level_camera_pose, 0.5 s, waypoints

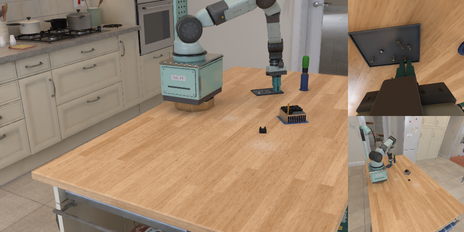R 509 615 2058, 3 99 -14, 97 0 24, 6. Camera 642, -1 34 94, 100 4 0
R627654764503599486597500524006

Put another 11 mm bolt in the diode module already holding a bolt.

R627638751508593465598500522000
